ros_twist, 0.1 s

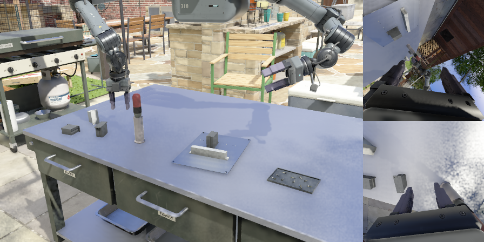R 339 -271 136, 0 -1 -100, -39 92 -1, 53. L 270 347 291, 44 -83 -36, 68 5 73, 91. Base. Camera 1455 645 601, -82 -45 -36, -47 88 -3

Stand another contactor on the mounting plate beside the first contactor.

right_twist: {linear: {x: 0.072, y: -0.184, z: -0.104}, angular: {x: 0.01, y: -0.05, z: -0.25}}
right_gripper: {position: 0.053}
left_twist: {linear: {x: 0.000, y: 0.000, z: 0.000}, angular: {x: 0.00, y: 0.00, z: 0.00}}
left_gripper: {position: 0.091}
cmd_vel: {linear: {x: 0.000, y: 0.000}, angular: {z: 0.00}}
